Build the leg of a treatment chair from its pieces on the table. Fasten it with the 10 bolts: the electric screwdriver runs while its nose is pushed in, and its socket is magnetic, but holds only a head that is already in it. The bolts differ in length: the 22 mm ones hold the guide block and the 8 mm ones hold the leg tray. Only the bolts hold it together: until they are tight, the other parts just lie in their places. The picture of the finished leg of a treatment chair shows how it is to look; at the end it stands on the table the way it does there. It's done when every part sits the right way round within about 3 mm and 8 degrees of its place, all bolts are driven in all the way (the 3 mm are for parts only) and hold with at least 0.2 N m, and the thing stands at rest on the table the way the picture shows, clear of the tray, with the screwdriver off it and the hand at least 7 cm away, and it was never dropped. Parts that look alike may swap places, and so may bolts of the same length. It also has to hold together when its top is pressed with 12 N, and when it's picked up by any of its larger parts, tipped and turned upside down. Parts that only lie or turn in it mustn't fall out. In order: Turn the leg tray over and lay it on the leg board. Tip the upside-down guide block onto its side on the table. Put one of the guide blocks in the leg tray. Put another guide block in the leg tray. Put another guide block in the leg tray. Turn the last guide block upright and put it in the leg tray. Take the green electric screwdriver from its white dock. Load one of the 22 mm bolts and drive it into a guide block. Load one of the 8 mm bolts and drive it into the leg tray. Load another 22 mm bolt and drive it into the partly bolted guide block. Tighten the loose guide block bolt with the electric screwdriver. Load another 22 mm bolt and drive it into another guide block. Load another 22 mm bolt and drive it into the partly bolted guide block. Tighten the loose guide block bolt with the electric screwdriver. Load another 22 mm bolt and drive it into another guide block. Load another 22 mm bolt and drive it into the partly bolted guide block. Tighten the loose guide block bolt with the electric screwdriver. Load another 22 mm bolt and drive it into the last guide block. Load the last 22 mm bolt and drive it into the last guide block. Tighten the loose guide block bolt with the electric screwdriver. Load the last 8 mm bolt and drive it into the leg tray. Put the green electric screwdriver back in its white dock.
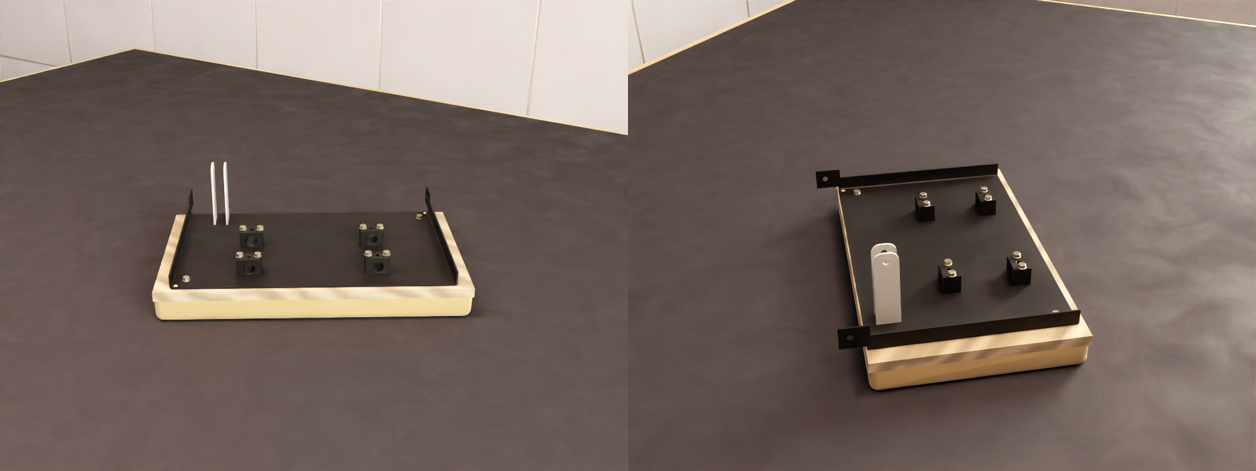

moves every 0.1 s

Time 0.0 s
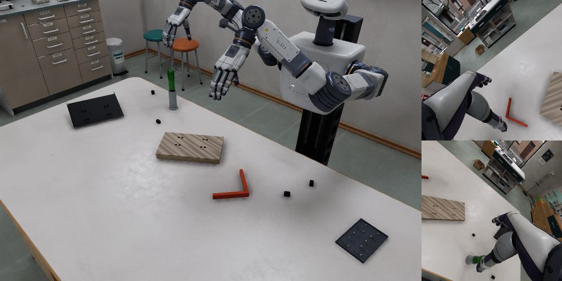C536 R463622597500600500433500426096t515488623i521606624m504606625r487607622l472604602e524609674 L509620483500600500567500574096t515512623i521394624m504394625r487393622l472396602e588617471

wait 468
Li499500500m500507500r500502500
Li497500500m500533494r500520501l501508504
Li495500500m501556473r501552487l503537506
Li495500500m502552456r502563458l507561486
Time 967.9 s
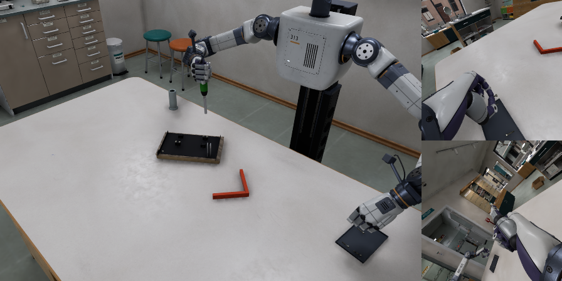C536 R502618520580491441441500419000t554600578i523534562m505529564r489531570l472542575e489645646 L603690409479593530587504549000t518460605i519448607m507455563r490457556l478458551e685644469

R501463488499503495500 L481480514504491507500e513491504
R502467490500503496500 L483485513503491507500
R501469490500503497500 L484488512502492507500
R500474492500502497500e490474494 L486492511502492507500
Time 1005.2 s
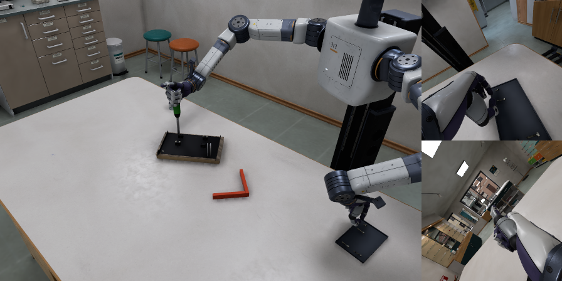C536 R465652524521495402402497479000t554600578i523534562m505529564r489531569l472542575e530617624 L617707420517597483429500429001t517465606i519441608m506457574r490460566l479461560e658623408

R501504500
R501506500
R500507500499500499500
R499508500
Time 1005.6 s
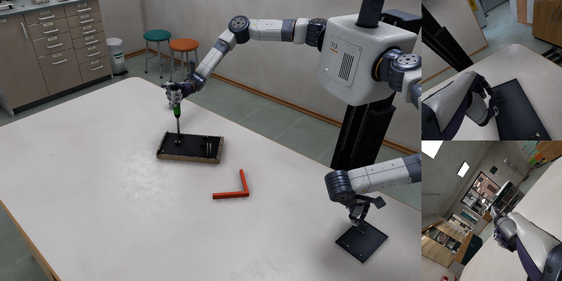C536 R465652524521495402402496479000t554600578i523534562m505529564r489531569l472542575e530618623 L617707420517597483429500429001t517465606i519441608m506457574r490460566l479461560e658623408

hold
hold
hold
R501506499
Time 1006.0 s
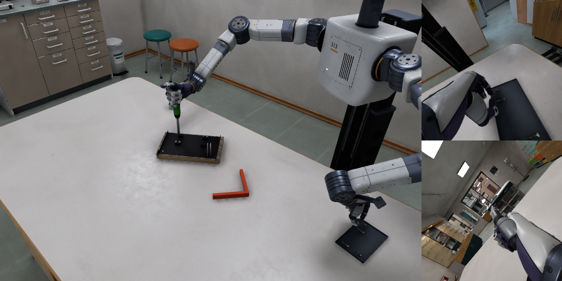C536 R465653524521495402402496479000t554600578i523534562m505529564r489531569l472542575e530618623 L617707420517597483429500429001t517465606i519441608m506457574r490460566l479461560e658623408

R501506500
hold
R500506501
hold
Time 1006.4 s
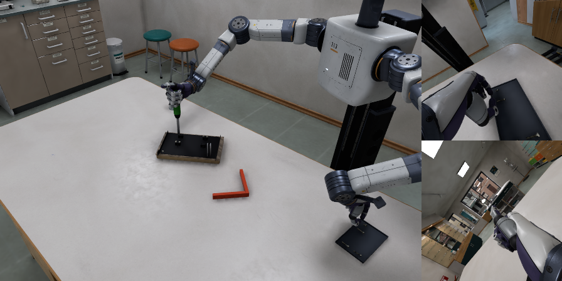C536 R465653524521495402402496479000t554600578i523534562m505529564r489531569l472542575e530618623 L617707420517597483429500429001t517465606i519441608m506457574r490460566l479461560e658623408

R499505501
R499505500
hold
hold
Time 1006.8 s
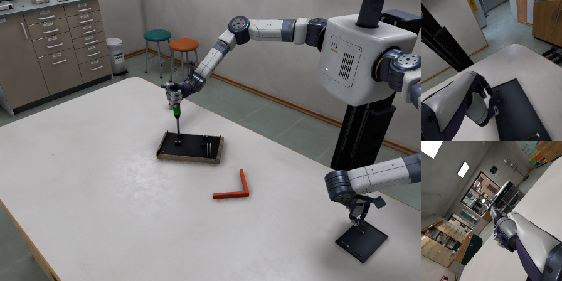C536 R465653524521495402402496479000t554600578i523534562m505529564r489531569l472542575e530618623 L617707420517597483429500429001t517465606i519441608m506457574r490460566l479461560e658623408

hold
hold
hold
hold
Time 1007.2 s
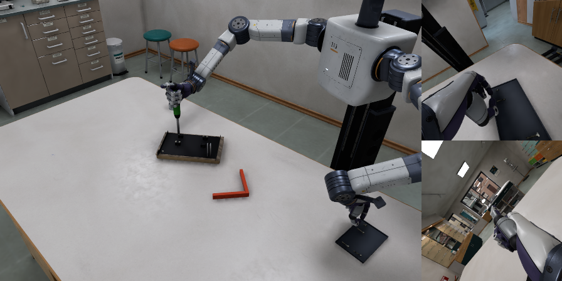C536 R465653524521495402402496479000t554600578i523534562m505529564r489531569l472542575e530618623 L617707420517597483429500429001t517465606i519441608m506457574r490460566l479461560e658623408

hold
hold
hold
hold
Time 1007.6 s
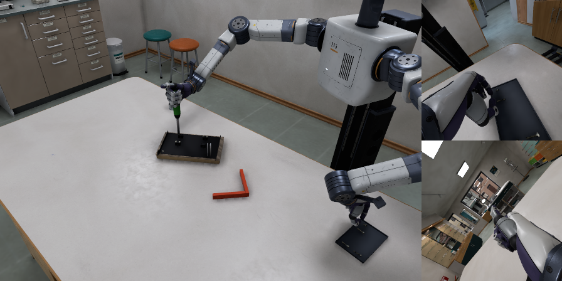C536 R465653524521495402402496479000t554600578i523534562m505529564r489531569l472542575e530618623 L617707420517597483429500429001t517465606i519441608m506457574r490460566l479461560e658623408

hold
hold
hold
hold
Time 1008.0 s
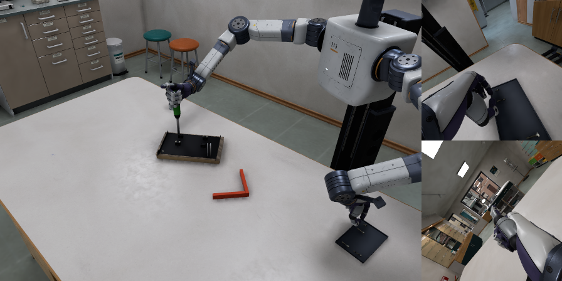C536 R465653524521495402402496479000t554600578i523534562m505529564r489531569l472542575e530618623 L617707420517597483429500429001t517465606i519441608m506457574r490460566l479461560e658623408

hold
hold
hold
hold
R501501500500500500500
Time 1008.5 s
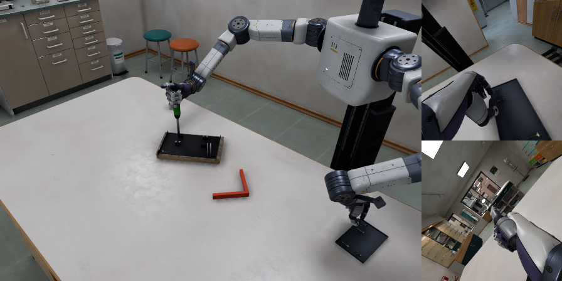C536 R465653524521494402402496479000t554600578i523534562m505529564r489531569l472542575e530618623 L617707420517597483429500429001t517465606i519441608m506457574r490460566l479461560e658623408

R501499500501500500500
R500497500
R499495500
R500492500
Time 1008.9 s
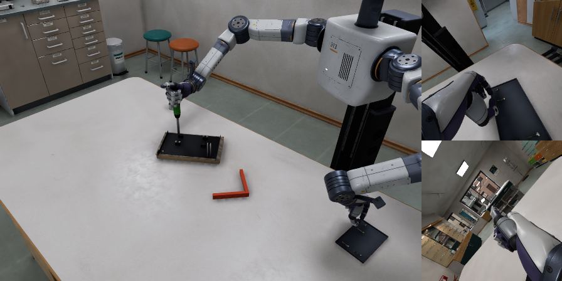C536 R465653524521496402402497479000t554600578i523534562m505529564r489531569l472542575e530617624 L616707420517597483429500429001t517465606i519441608m506457574r490460566l479461560e658623408

R500488500
R501483500
R501481501
R500486500
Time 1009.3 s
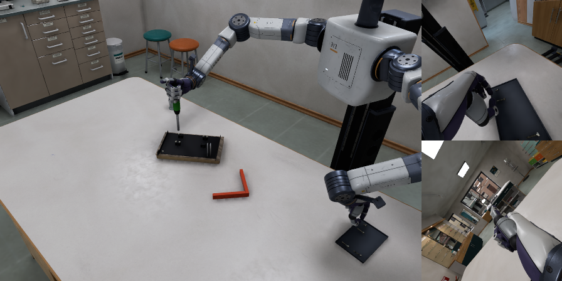C536 R465647524521495402402497479000t554600578i523534562m505529564r489531569l472542575e531615626 L617707420517597483429500429001t517465606i519441608m506457574r490460566l479461560e658623408

R500493500
hold
hold
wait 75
L501502500
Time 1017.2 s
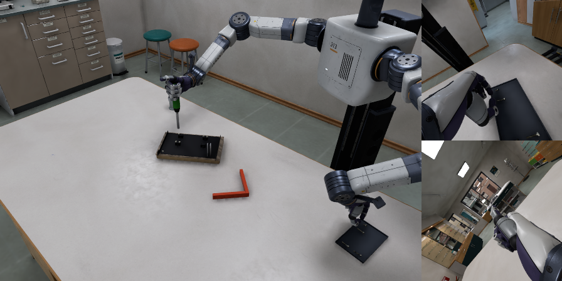C536 R465645524521495402402497479000t554600578i523534562m505529564r489531569l472542575e531614626 L616707420517597483429500429001t517465606i519441608m506457574r490460566l479461560e658623408

L502505499
L503510497
L504514495500501500500
L505516495500502500500
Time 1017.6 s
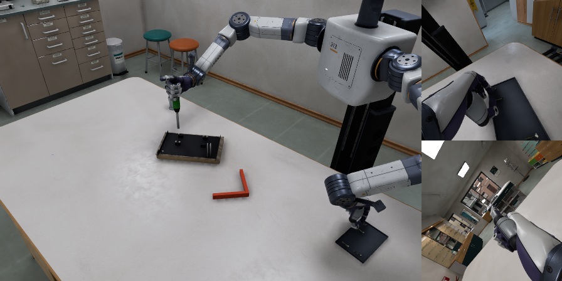C536 R465645524521495402402497479000t554600578i523534562m505529564r489531569l472542575e531614626 L617710419517597483429500430001t517465606i519441608m506457574r490460566l479461560e658624408

L504515496
L502511497
L501508499
L501505500
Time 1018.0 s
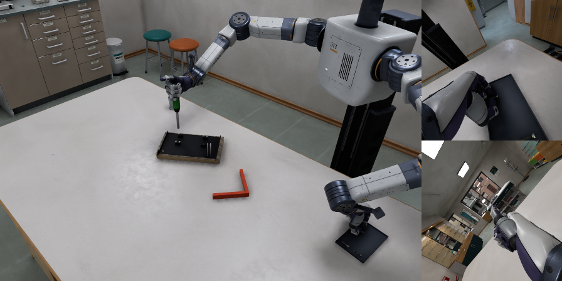C536 R465645524521495402402497479000t554600578i523534562m505529564r489531569l472542575e531614626 L618715418517597483428500430001t517465606i519441608m506457574r490460566l479461560e657626409

L501504500
L500502500
hold
hold
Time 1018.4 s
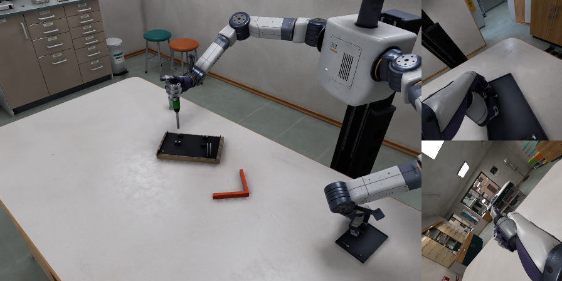C536 R465645524521495402402497479000t554600578i523534562m505529564r489531569l472542575e531614626 L618716418517597483428500430001t517465606i519441608m506457574r490460566l479461560e656627409

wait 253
L500501500
hold
L501502500
Lt500498500i500503500
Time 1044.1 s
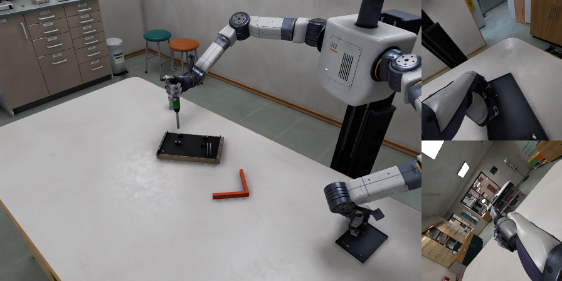C536 R465645524521495402402497479000t554600578i523534562m505529564r489531569l472542575e531614626 L618716418517597483428500430001t517465606i519441608m506457574r490460566l479461560e656627409

Lt500495500i500505500
Lt500496500i500505500
Lt500497500i500505499
L500501500t500497500
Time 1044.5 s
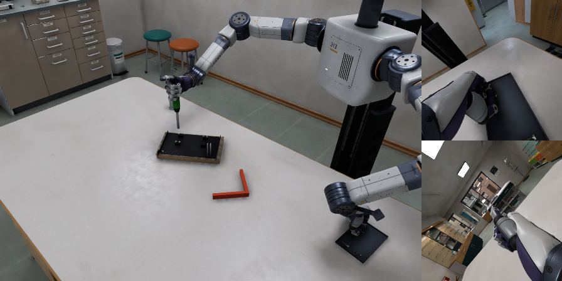C536 R465645524521495402402497479000t554600578i523534562m505529564r489531569l472542575e531614626 L619716418517597483428500430000t517461606i519446608m506457574r490460566l479461560e656627409

L500502500
Lt500501500i500501500
Lt500499498i500503498m500500499r500500499l500500499
Lt500498498i501504498m500500497r500500497l500500497
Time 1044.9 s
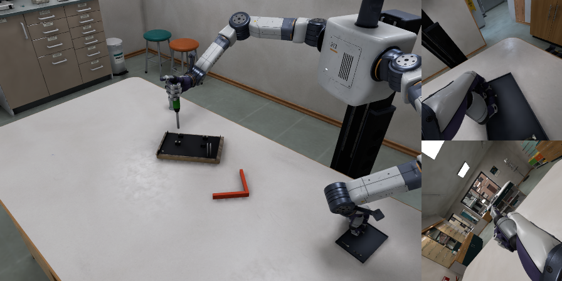C536 R465645524521495402402496479000t554600578i523534562m505529564r489531569l472542575e531614626 L619717418517597483428500430000t518460606i519447608m506457574r490460566l479461560e656627409

L500502500
Lt501497499i501504498m500500497r500500497
Lt501496498m500500497r500500497l501499498
Li501505498m500500497l501499498
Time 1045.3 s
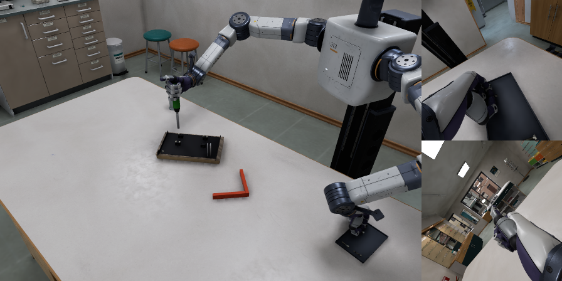C536 R465645525521495402402496479000t554600578i523534562m505529564r489531569l472542575e531614626 L618717418517597483428500430000t518461605i520448607m506457570r490460562l479460556e656627409

Lm500500497r500500497l501499498
Lm500500497r500500497l500500498
L500498499i500504498m500500497l500500498
L501493499m500500497r500499497l500500498
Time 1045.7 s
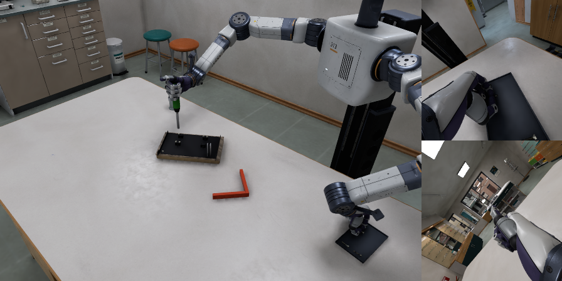C536 R465645524521495402402497479000t554600578i523534562m505529564r489531569l472542575e531614626 L618716418517597483428500431000t518461606i520448608m506456566r490460559l479460553e656627409

L500487499t500496498m500500497l500499498
L500484500m500499498
L500488500m500499498r499499499
Lm500499499l500499499
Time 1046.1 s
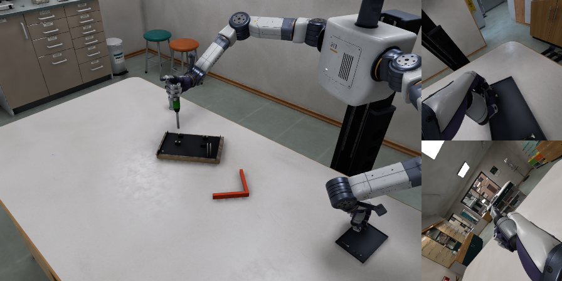C536 R465645524521495402402496479000t554600578i523534562m505529564r489531569l472542575e531614626 L618711418517597483428500430000t518461606i519448608m506456563r490459557l479459552e658625408

R500500500501500500500 L500499500r499499499
Lr500498499
hold
hold
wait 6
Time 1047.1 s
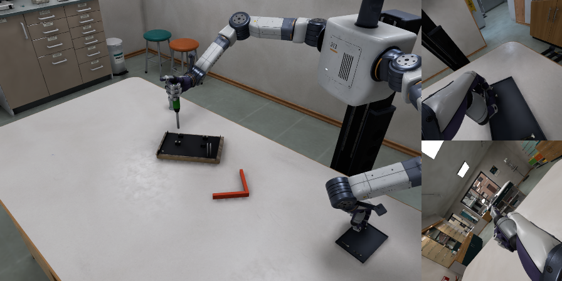C536 R465646524521495402402497479000t554600578i523534562m505529564r489531569l472542575e531614626 L618711418517597483428500430000t518461606i519448608m506455563r490457556l478458551e658625408

R501497499 L499499501500501500500
R500491499501500500500 L496495502499503501500
R500482497502500500500 L491491505498506502500
R499471494502501499500 L485488508497509502500
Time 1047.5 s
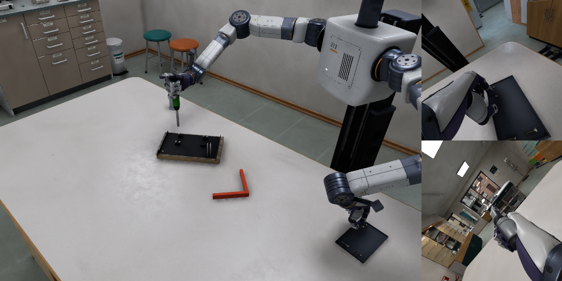C536 R465641524521496402402497479000t554600578i523534562m505529564r489531569l472542575e531612627 L616709419514597480425498434000t518461606i519448608m506455563r490457556l478458551e658625408

R499462491502502497500 L479486512496513502500
R499455488503503496500 L475485513495515502500
R499452485503503495500e503473501 L473484513494516503500
R499451484502504495500 L474484513494516503500e478497501
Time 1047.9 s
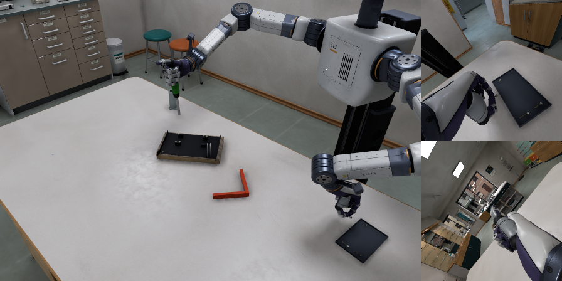C536 R464627520518497402402503482000t554600578i523534562m505529564r489531569l472542575e532604628 L607704423508596473415492449000t518461606i519448608m506455563r490457556l478458551e651625408

R500454484502504495500 L475484513495516503500
R499455485502503495500 L476485513495515503500
R498459487502503495500 L476488513495514503500
R498459486502503495500 L476489512495514503500
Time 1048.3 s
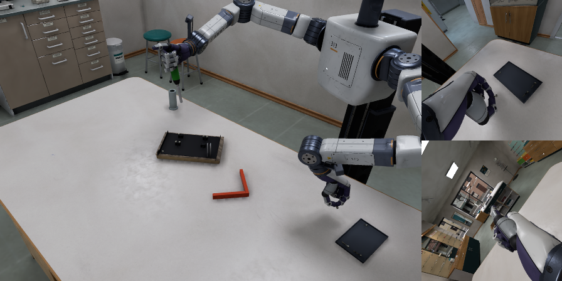C536 R463608513513498401401511487000t554600578i523534562m505529564r489531569l472542575e533594626 L596698429496594465406485470000t518461606i519448608m506455563r490457556l478458551e642624409

R499462486502503495500 L477491511496514503500
R499465485502504495500 L479493511496514505500
R498468484502504495500 L479494511496514506500
R498475482503504494500 L479495511495513506500
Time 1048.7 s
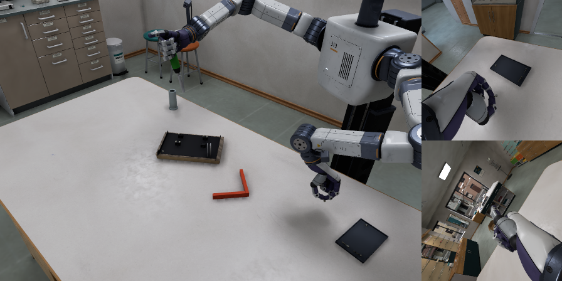C536 R462595507508499400402518492000t554600578i523534562m505529564r489531569l472542575e533585621 L587695433483591461403478490000t518461606i519448608m506455563r490457556l478458551e635624411

R498481479503505493500 L479496511496513506500
R498488476503506491500 L480497510496513507500
R498493474503506491500 L480497510497514507500
R498496473503506491500e496500476 L480498510497514506500
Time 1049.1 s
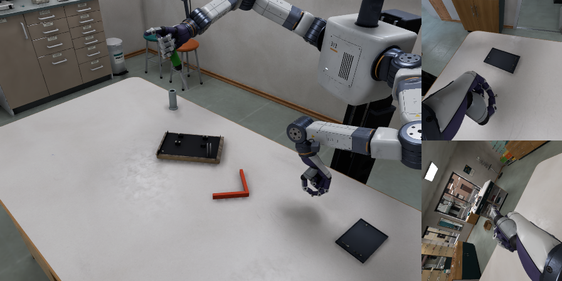C536 R461591498501502400404529500000t554600578i523534562m505529564r489531569l472542575e534577612 L578693437469587461405469508000t518461606i519448608m506455563r490457556l478458551e630624412

R498499472503507490500 L480498510497513506500e486497504
R497503471504507489500 L480498510497513506500
R497504470504507489500 L480497509497513506500
R498506470504507489500 L481498509497514506500
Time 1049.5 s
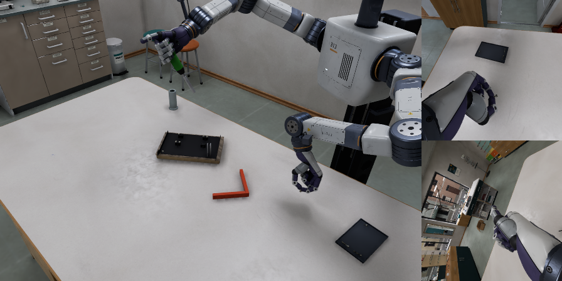C536 R459592488493506400409541508000t554600578i523534562m505529564r489531569l472542575e533578601 L571693440457583464410464524000t518461606i519448608m506455563r490457556l478458551e625623414

R498507471503507490500 L481498509497513506500
R497509473503506490500 L481498509497513506500
R497512474503506490500 L481498509498513506500t501496499
R498515477503506491500 L481498509498513505500
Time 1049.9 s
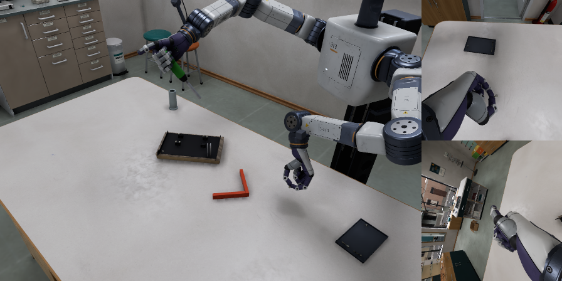C536 R458596476485511402417553518000t554600578i523534562m505529564r489531569l472542575e532579588 L562692444443577471420457542000t518461606i519448608m506455563r490457556l478458551e621623415

R499518479502505493500 L481497509498514505500i501504497
R499522482502504493500 L481498509498514505500
R498525483502504493500 L481498509498513505500t500497498
R498528484502504494500 L481498509498513505500
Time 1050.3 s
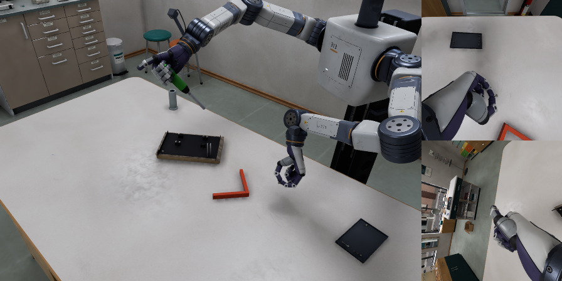C536 R457604470482514403423559523000t554600578i523534562m505529564r489531569l472542575e532583578 L555691448435573479430454555000t518460606i520448608m506455563r490457556l478458551e618622416

R499530486502504495500 L481498509499514505500
R499531489502503496500e501512482 L481498509499514505500
R500532490502502496500 L481499508499514505500
R499532491502502496500 L480500508498513505500
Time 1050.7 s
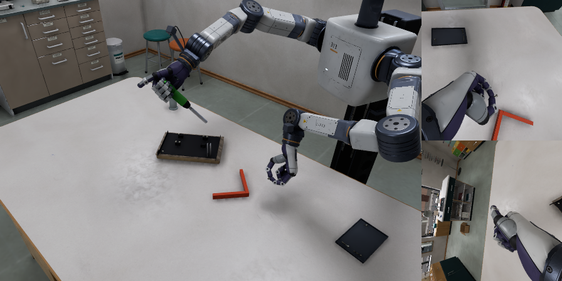C536 R456618464479517404428563527000t554600578i523534562m505529564r489531569l472542575e533588571 L546690452427568492447451569000t518461606i520448608m506455563r490457556l478458551e617622417

R500534491502503495500 L480501508499513505500
R499533491502503496500 L480501509499513504500
R500532490501502496500 L481502508499514504500
R500532490501502496500e503518483 L481502508499514504500
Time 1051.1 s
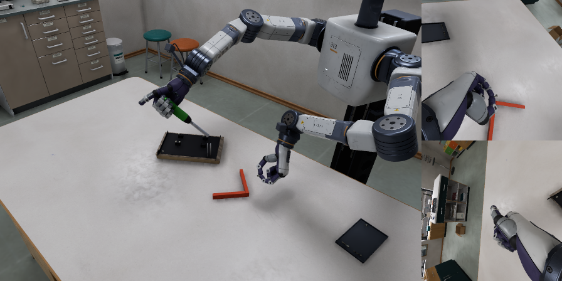C536 R455631460477519405432567530000t554600578i523534562m505529564r489531569l472542575e533596565 L538691456423564504463450578000t518461606i520448608m506455563r490457556l478458551e616622418

R500532491501502496500 L481504507499513504500
R500531491502503496500 L481505508499513504500
R501531492502503496500 L482507508499513503500
R502528492501502496500 L482506507499513503500
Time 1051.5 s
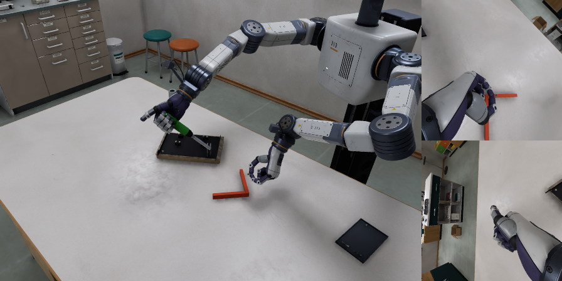C536 R455642457475522406436569533000t554600578i523534562m505529564r489531569l472542575e534604558 L531692459422560515477450583000t518461606i520448608m506455563r490457556l478458551e614622419

R503527493501502497500 L482506507499513503500e494496502
R505526495501502497500 L482506508500513503500e490490504
R507524496e503518495 L482505508500513503500e488486505
R507520497501501497500 L481505507500513503500e489487506
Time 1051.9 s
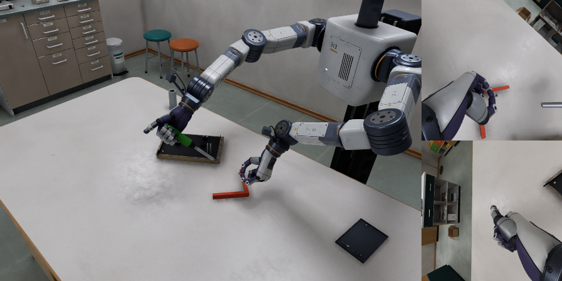C536 R457654454473523406439571535000t554600578i523534562m505529564r489531569l472542575e536611554 L523695462424557530497450586000t518461606i520448608m506455563r490457556l478458551e611619420

R507519497e501516498 L481505507499513503500
R507515497501501498500 L479503507499513503500e491496506
R507516497e501514500 L480504507499512502500e487493508
R506508496 L479499506499510502500e484485510
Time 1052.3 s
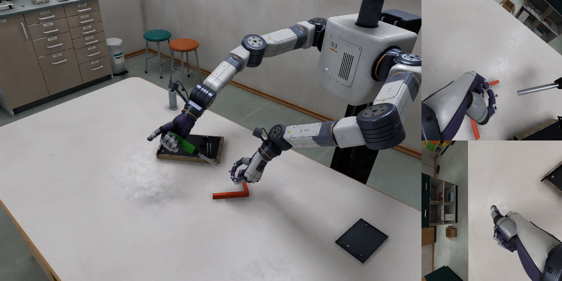C536 R459660453473524407440572536000t554600578i523534562m505529564r489531569l472542575e537616553 L515696466428555542513451586000t518461606i520448608m506455563r490457556l478458551e607617423

R505508498 L484501505499507501500
R502500499 L486495503
Re499504502 L492496501500502500500
L496497500
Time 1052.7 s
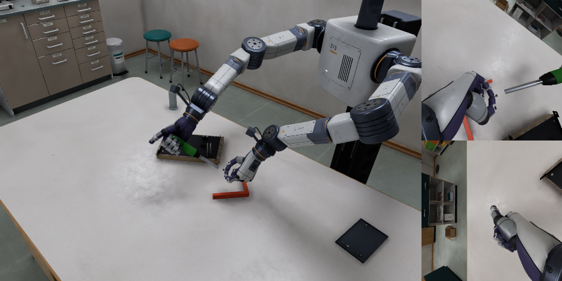C536 R460662453473524407441572536000t554600578i523534562m505529564r489531569l472542575e537618552 L510695467430554546518451586000t518461606i520448608m506455563r490457556l478458551e603614425

hold
hold
hold
hold
hold
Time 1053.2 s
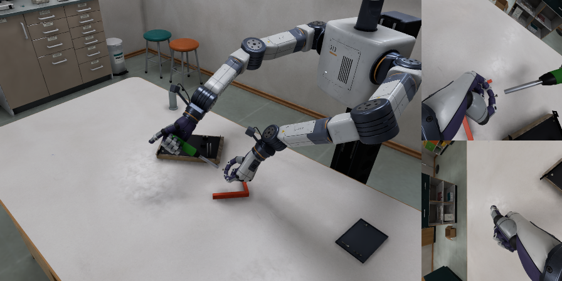C536 R460661453473524407441572536000t554600578i523534562m505529564r489531569l472542575e537619553 L510695467430555546518451586000t518461606i520448608m506455563r490457556l478458551e603614425

hold
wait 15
L499499500
L494497499501501500500
L489495498502503500500e495491504
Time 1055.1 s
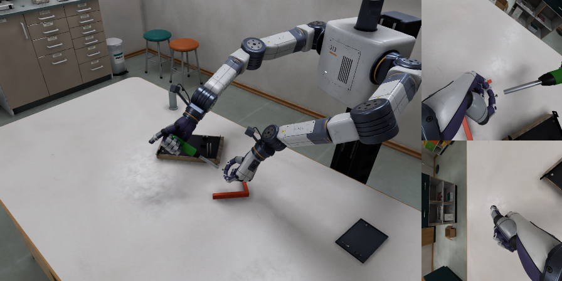C536 R460661453473524407441572536000t554600578i523534562m505529564r489531569l472542575e537619553 L509695467430554546518451585000t518461606i520448608m506455563r490457556l478458551e603614425

L490495498
L493496499501501500500
L497497500e496495503
Re499501502 L498497500
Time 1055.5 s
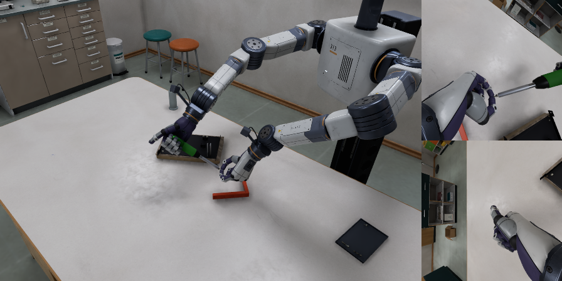C536 R460662453473524407441572536000t554600578i523534562m505529564r489531569l472542575e537618553 L506693466431554549520450584000t518461606i520448608m506455563r490457556l478458551e601611427

L499498501e498497502
hold
L499497501499502502500t501496498
L500498501498503503500
